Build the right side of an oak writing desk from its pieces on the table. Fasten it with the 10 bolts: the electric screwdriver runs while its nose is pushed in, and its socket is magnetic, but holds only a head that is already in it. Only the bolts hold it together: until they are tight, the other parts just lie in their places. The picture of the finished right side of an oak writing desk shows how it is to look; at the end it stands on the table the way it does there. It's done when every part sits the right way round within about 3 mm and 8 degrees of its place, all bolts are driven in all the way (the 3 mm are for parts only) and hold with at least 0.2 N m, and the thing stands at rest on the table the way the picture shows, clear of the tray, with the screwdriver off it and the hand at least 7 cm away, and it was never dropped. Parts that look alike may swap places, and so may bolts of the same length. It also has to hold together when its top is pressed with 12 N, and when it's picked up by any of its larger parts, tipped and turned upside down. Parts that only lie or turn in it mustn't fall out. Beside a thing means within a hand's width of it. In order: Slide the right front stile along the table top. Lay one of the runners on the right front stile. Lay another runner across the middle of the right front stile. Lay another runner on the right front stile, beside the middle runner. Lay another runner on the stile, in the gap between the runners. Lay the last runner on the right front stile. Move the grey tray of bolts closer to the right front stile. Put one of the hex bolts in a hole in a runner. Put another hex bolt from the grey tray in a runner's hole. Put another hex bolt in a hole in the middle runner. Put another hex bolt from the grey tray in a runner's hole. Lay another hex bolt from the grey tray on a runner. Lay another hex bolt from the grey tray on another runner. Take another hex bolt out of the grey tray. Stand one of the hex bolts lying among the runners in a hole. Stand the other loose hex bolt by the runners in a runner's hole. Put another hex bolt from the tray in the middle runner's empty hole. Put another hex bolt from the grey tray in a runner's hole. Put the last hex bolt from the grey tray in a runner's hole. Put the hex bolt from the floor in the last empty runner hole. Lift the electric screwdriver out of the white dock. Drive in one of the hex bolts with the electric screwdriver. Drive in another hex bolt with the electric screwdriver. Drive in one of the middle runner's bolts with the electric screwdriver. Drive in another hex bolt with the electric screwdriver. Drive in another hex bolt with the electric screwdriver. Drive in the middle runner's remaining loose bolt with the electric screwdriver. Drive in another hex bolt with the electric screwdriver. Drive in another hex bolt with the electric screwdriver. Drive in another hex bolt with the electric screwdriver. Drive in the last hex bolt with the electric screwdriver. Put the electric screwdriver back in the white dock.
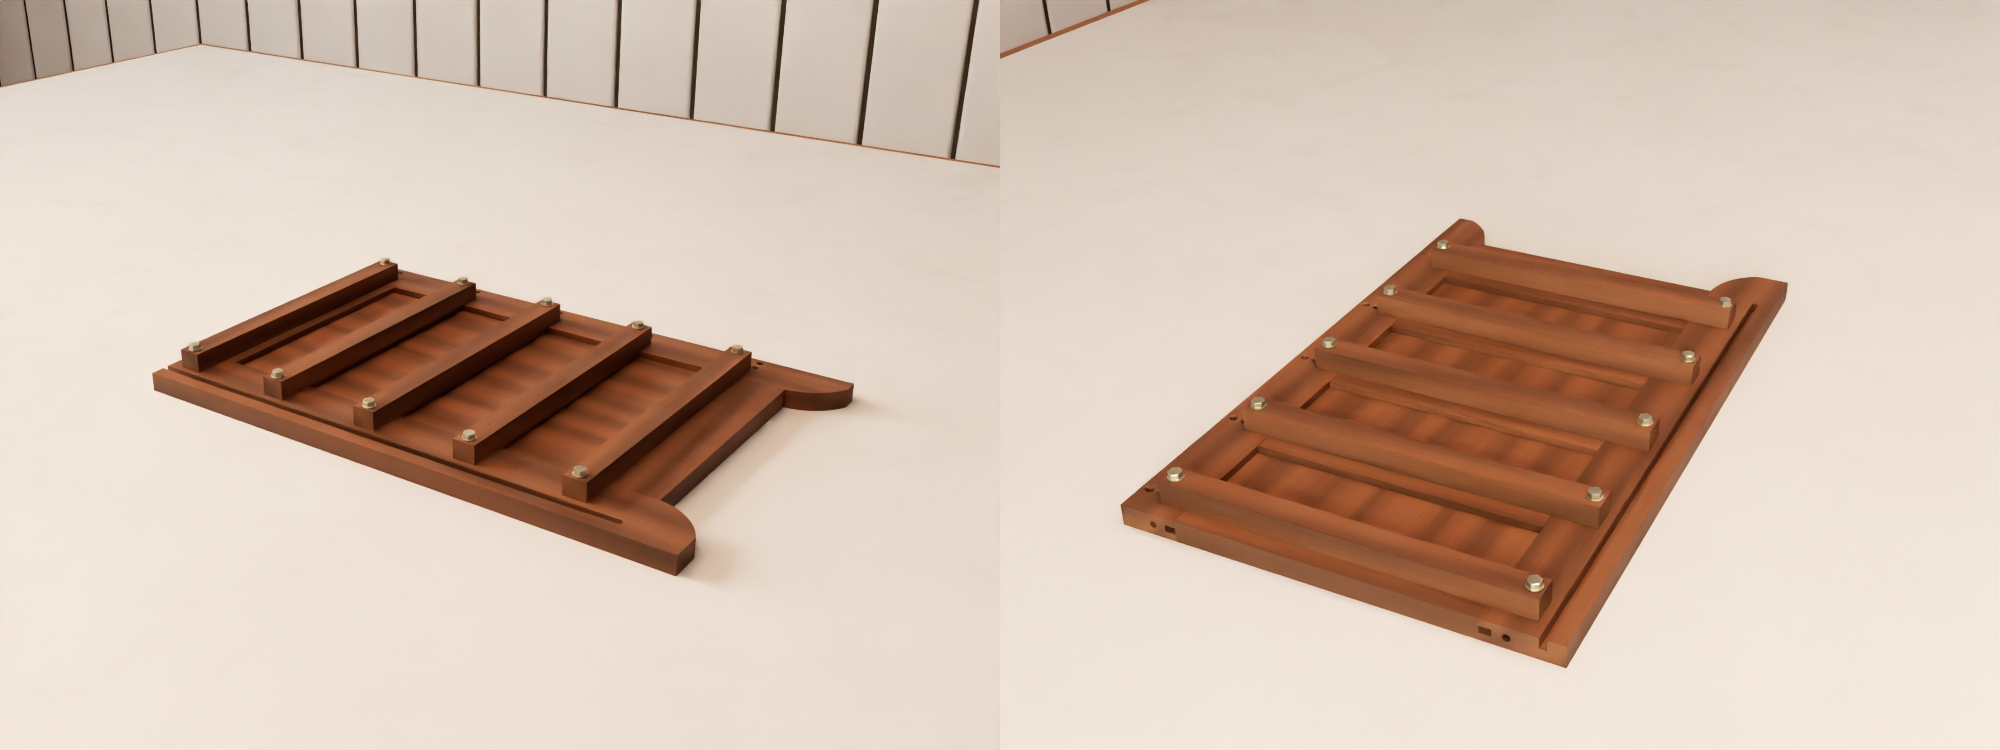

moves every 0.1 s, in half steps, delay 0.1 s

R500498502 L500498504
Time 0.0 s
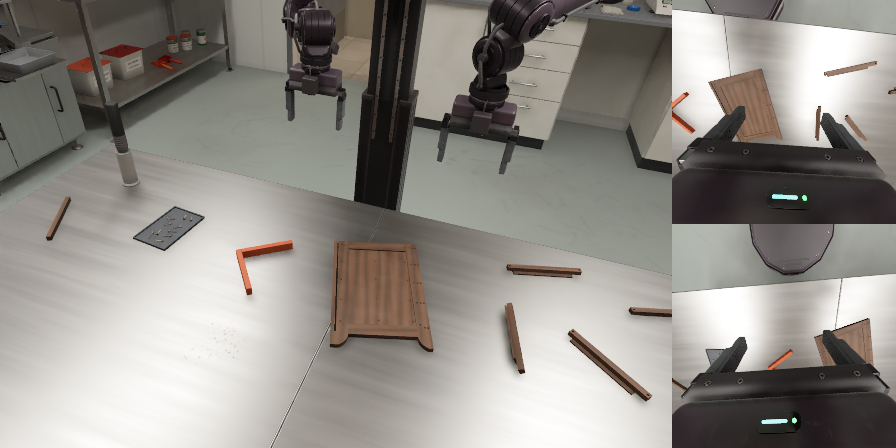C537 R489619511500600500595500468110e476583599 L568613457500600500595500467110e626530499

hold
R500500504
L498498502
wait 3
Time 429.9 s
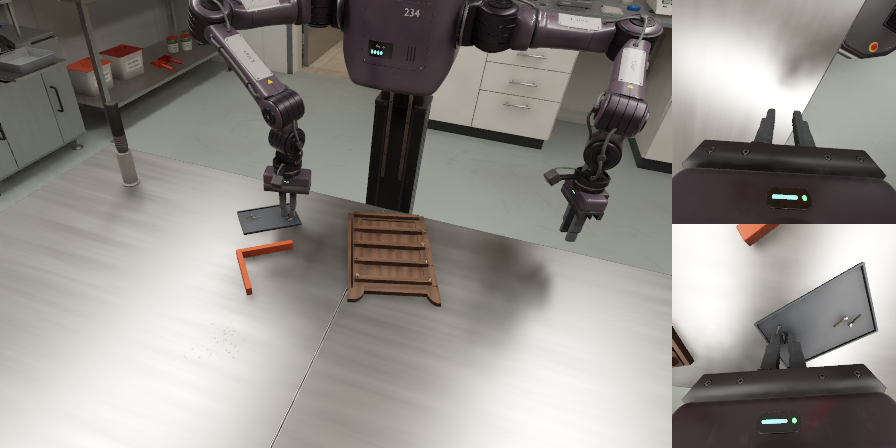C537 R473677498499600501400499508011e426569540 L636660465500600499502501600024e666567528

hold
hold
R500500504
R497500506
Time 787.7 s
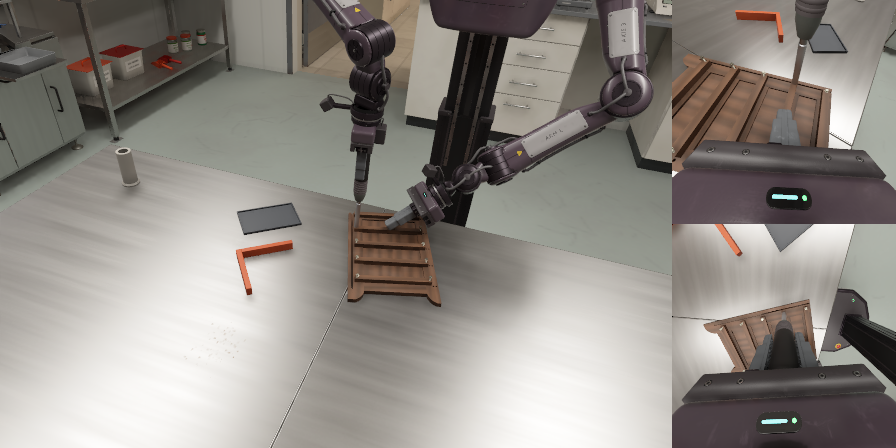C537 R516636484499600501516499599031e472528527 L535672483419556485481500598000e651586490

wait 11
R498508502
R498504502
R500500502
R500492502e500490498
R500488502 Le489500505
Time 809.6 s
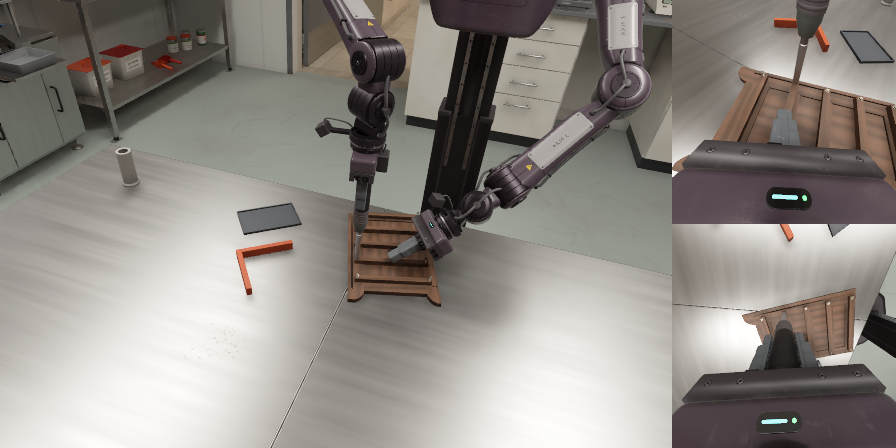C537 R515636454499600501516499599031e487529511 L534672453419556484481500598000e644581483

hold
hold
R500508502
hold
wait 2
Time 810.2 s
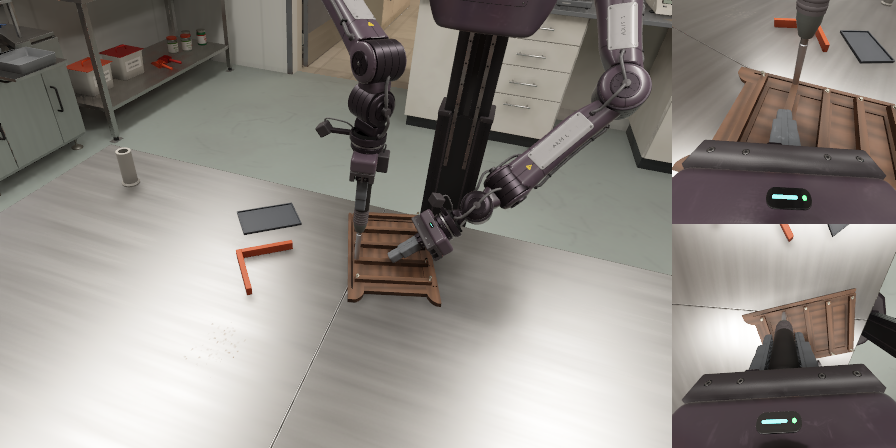C537 R515636454499600501516499599031e487529511 L534672453419556484481500598000e644581483

R498508502
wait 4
R500504502
R500502502
R500496502
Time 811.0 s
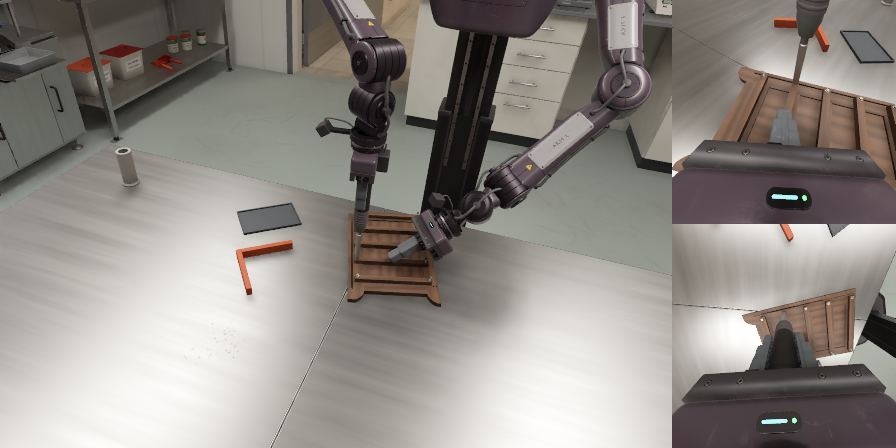C537 R515635454499600501516499599031e487529511 L534672453419556484481500598000e644581483

R500488502
R500486502
R498478500
R500478500 L511522507
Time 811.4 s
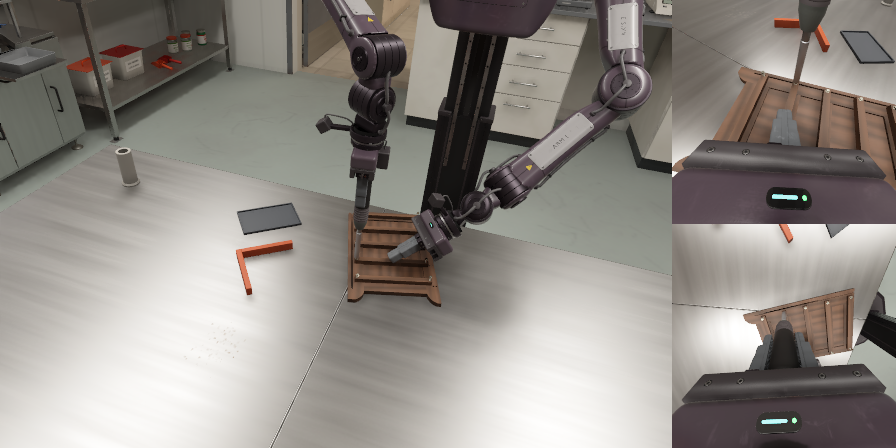C537 R515633454499600501516499599031e486528511 L534672453419556485481500598000e644581483

R500482500 L509518507
R500488502 L507510507
R500490500e504490497 L503500504
R500490496 L504490497
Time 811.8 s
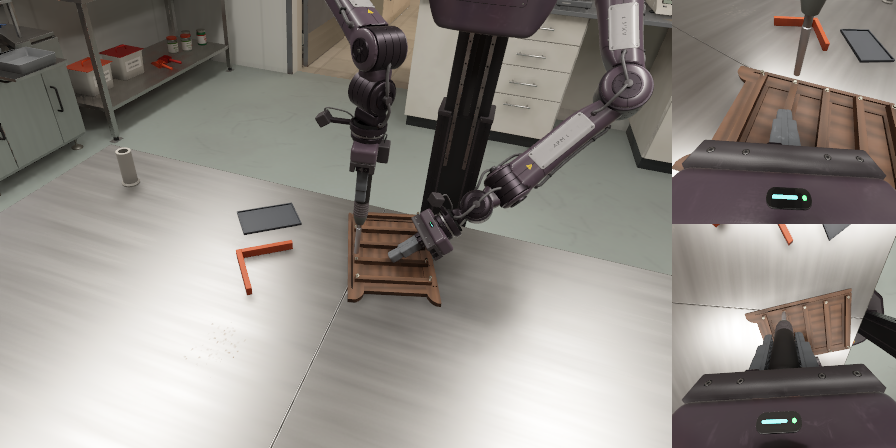C537 R515630454499600501516499599031e485526512 L535672454420558485481500598000e644580483

R499492490 L508480487
R499496472 L524482467
R500496452 L539488444
R503498444 L542500441
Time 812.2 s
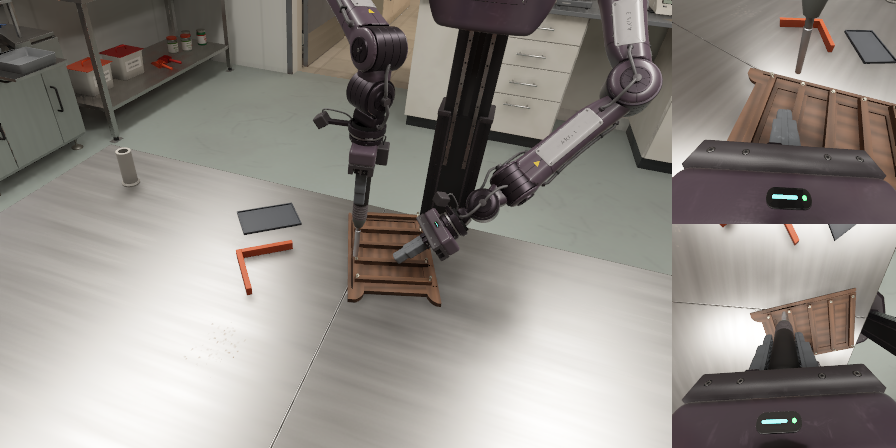C537 R514630449499600501516499599031e488526510 L538669448421559485481500598000e646578481

R504500448 L535508448
R504500468 L522514470
R501500490 L509514491
R500502502 L505516505
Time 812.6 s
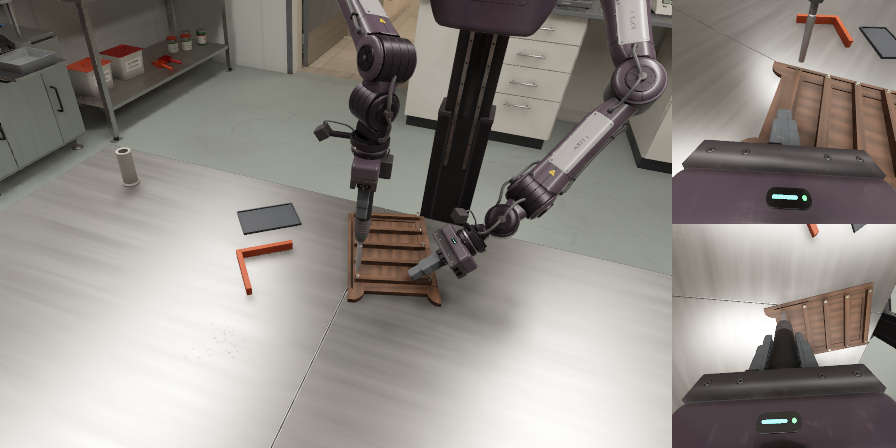C537 R515630439499600501516499599031e497528504 L544671438421559485481500598000e646576479

R500502504 L505516507e487514506
R500502504 L507522507
L509526505
R500500500
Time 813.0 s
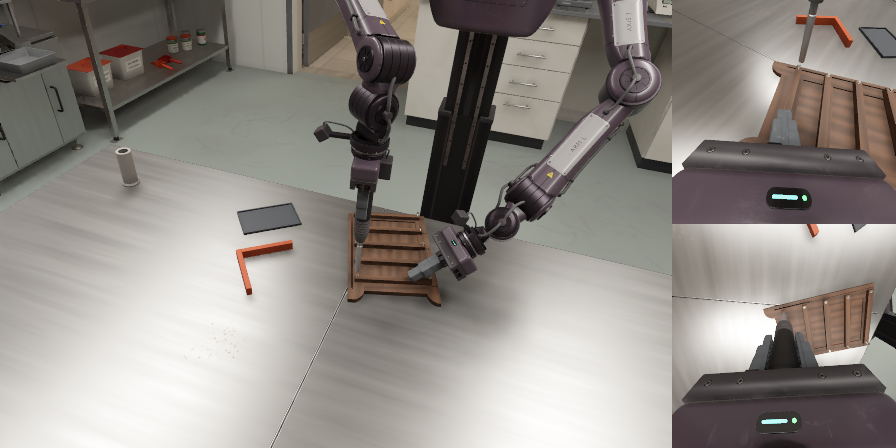C537 R515631440499600501516500599031e497529504 L544672438419557485482501598000e645578480

hold
hold
R500498500
hold
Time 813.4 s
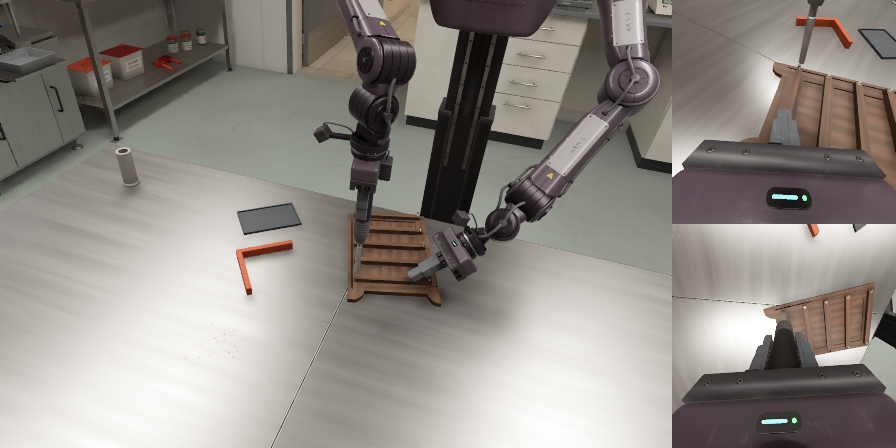C537 R515631439499600501516499599031e497529503 L544672438419556485482500598000e645578480

hold
hold
hold
hold
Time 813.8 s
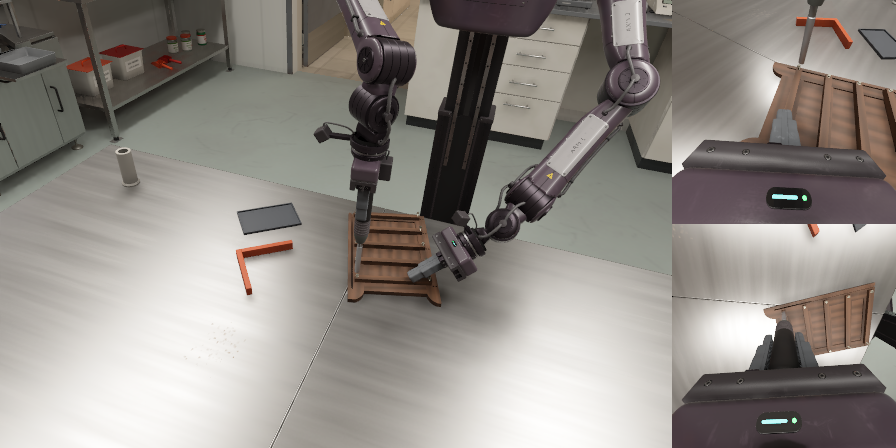C537 R515631439499600501516499599031e498529503 L544672438419556484482500598000e645578480

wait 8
R500498500
R500500498
R500504498
R500508500
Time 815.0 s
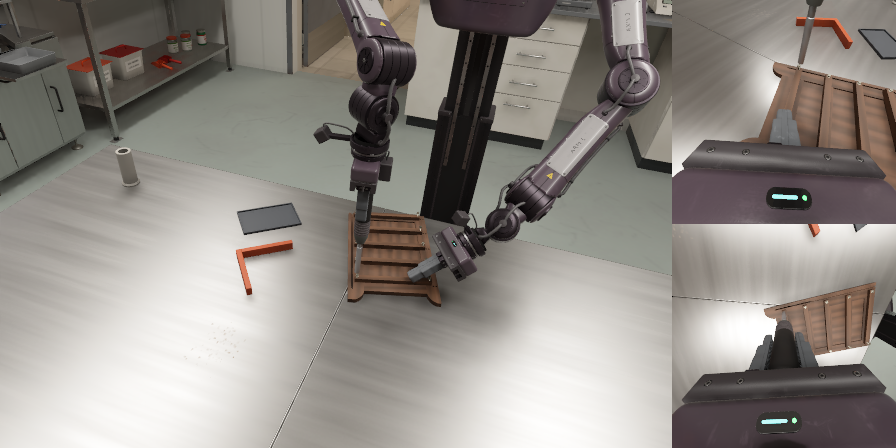C537 R515632439499600501516499599031e498529503 L544672438419556484482500598000e645578480

R500508500
R500506502
R498508504
R498510504
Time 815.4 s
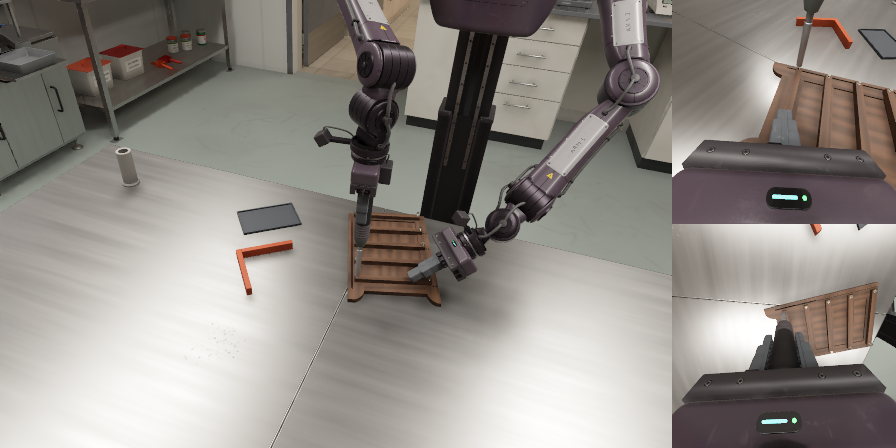C537 R515633439499600500516500599031e498530503 L544672438419556484482501598000e645578480

R500510502
hold
R500508504
R500508504
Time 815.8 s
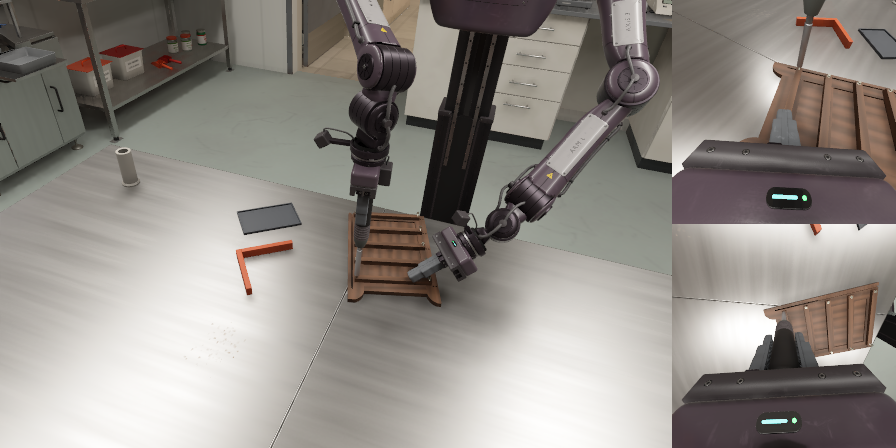C537 R515634439498600501516499599031e499531503 L544672438419556484482501598000e644578480

hold
R498506502
R496506501
R496506500
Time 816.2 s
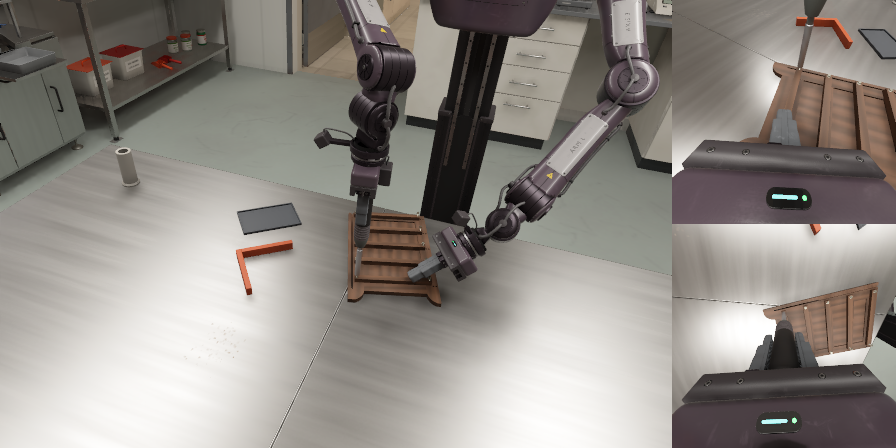C537 R515634439499600501516499599031e499531503 L544672438419556484482501598000e644579480

R498506500
R500506500
R502508500
R502508502
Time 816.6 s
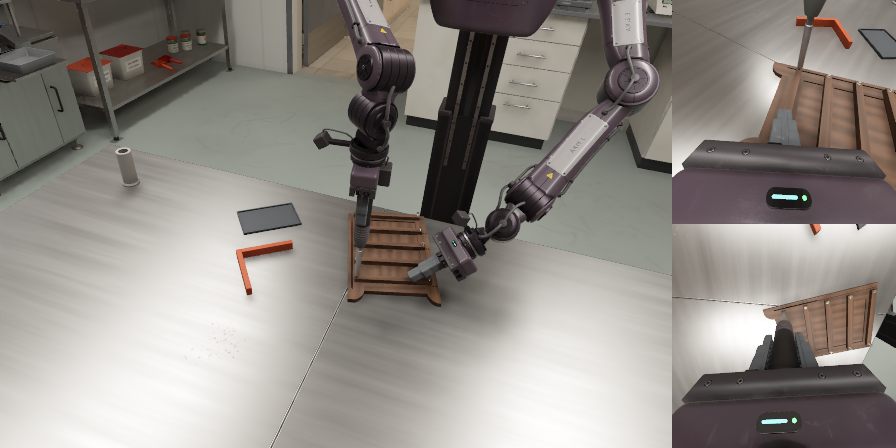C537 R515634439499600501516499599031e499531503 L544672438419556484482501598000e644579480

R500506504
R498506504
hold
hold
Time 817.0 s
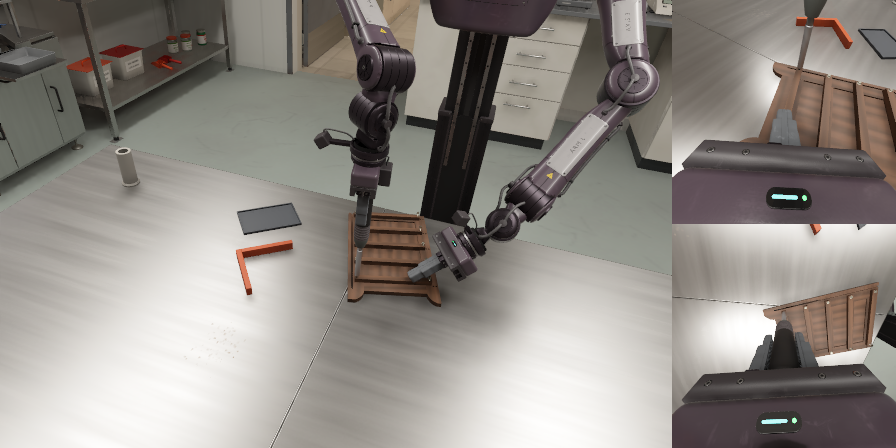C537 R515634439499600501516499599031e499531503 L544672438419556484482501598000e644579480

hold
hold
R498508502
R498508500
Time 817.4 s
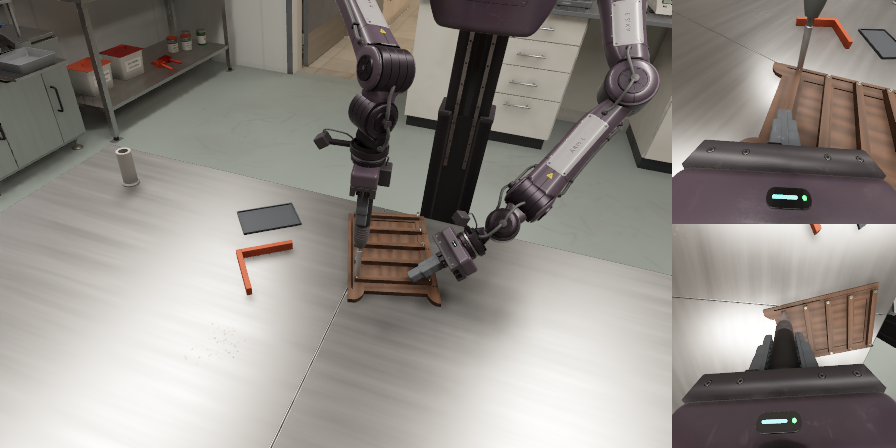C537 R515634439499600501516499599031e499531503 L544672438419556484482501598000e644579480

hold
hold
R500508502
hold
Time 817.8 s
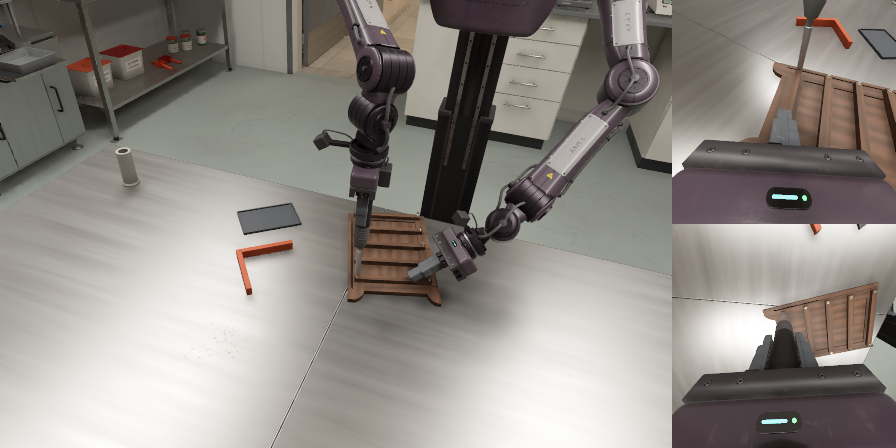C537 R515634439499600501516499599031e499532503 L544672438419556484482501598000e644579480

R500508502
hold
hold
hold
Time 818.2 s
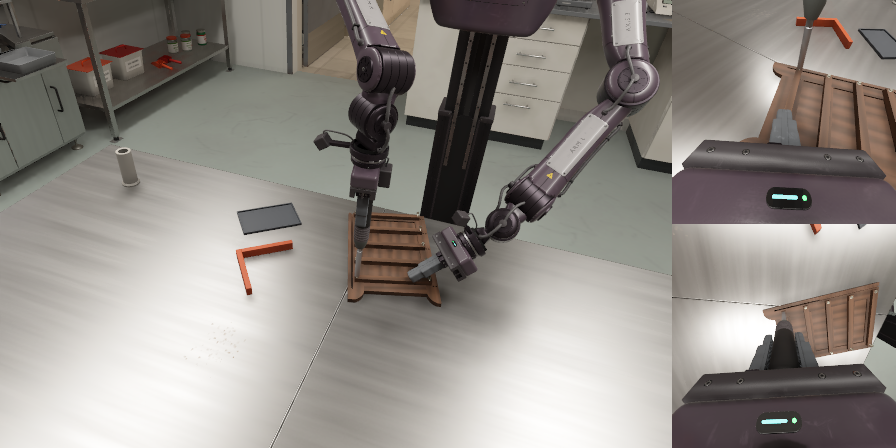C537 R515635439499600501516499599031e499532503 L544672438419556484482501598000e644579480

hold
R498508502
hold
hold
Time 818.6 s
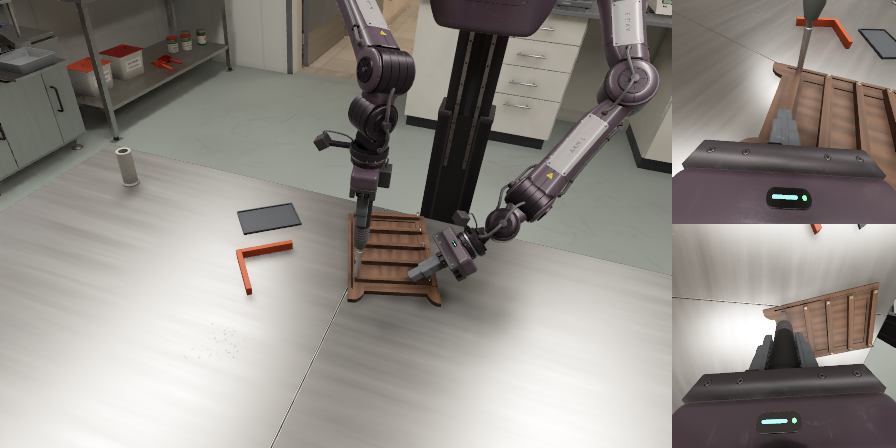C537 R515635439499600501516499599031e499532503 L544672438419556484482501598000e644579480

hold
R500508502
hold
hold
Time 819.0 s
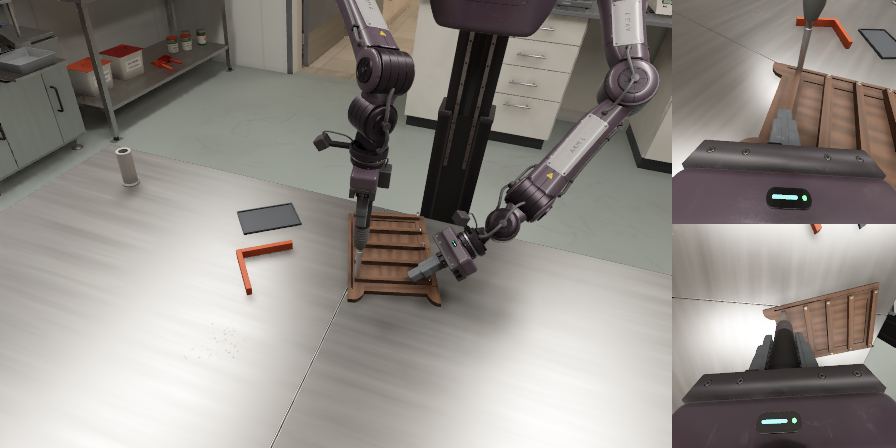C537 R515635439499600501516499599031e499532503 L544672438419556484482501598000e644579480

hold
R500508502
hold
hold
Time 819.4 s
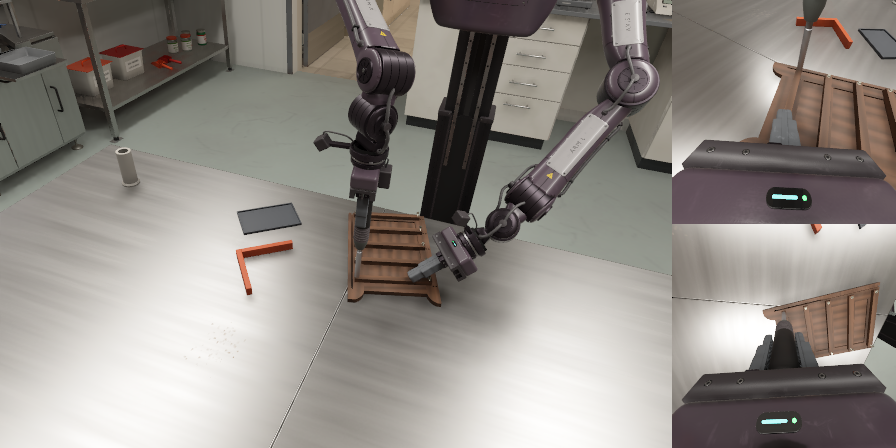C537 R515635439499600501516499599031e499532503 L544672438419556484482501598000e644579480

hold
hold
hold
R498508502
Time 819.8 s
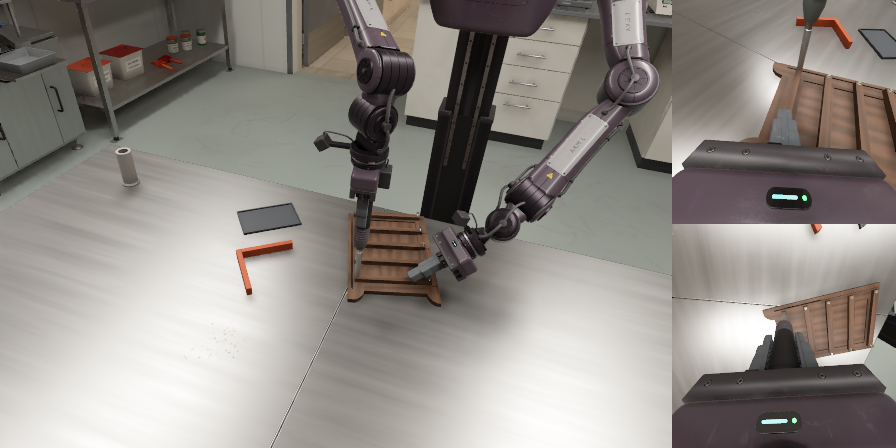C537 R515635439499600501516499599031e499532503 L544672438419556484482501598000e644578480

hold
hold
R500508502
hold
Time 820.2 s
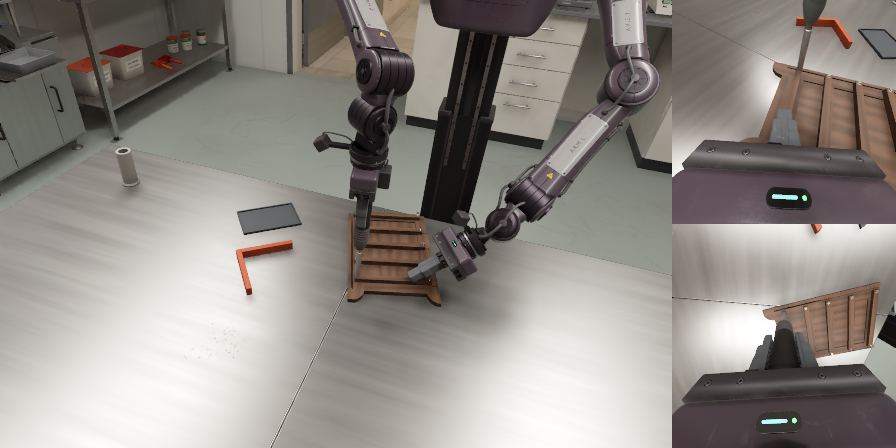C537 R515636439499600501516499599031e499532503 L544672438419556484482501598000e644578480

hold
R498508502
hold
hold
